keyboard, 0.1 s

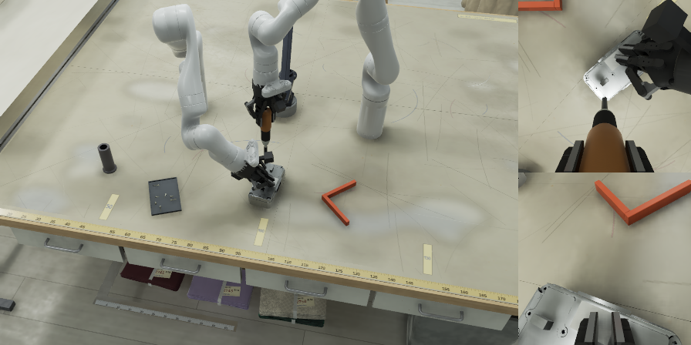R 16 1257 1174, 62 76 18, 5 19 -98, 12. L 10 1083 1276, 0 100 -1, -86 0 -50, 36. Camera 1328, -1 72 69, 100 1 0

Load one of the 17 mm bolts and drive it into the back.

L> d1 f1 x36
